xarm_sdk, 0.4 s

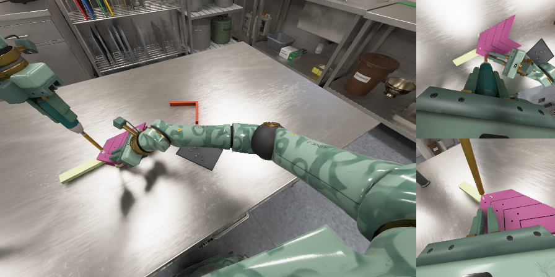R 552 181 44, 29 80 -52, 94 -34 0, 9. L 569 226 220, -4 -11 -99, -33 -93 12, 30. Base. Head -18 52. Camera 185 -24 498, 58 -19 -79, -32 -95 0
right.set_servo_cartesian([551.9, 181.1, 44.3, -179.9, -58.5, 70.0])
right.set_gripper_position(70)
left.set_servo_cartesian([569.0, 225.5, 220.4, 173.2, 0.1, -19.7])
left.set_gripper_position(231)
base.move(0.0, 0.0, 0.0)
head.move(-18.4, 51.9)

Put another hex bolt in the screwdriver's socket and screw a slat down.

right.set_servo_cartesian([552.3, 180.5, 39.8, -179.9, -58.4, 69.8])
right.set_gripper_position(74)
left.set_servo_cartesian([566.8, 218.4, 207.1, 180.1, 0.3, -19.7])
left.set_gripper_position(3)
base.move(0.0, 0.1, 0.0)
head.move(-18.3, 51.9)
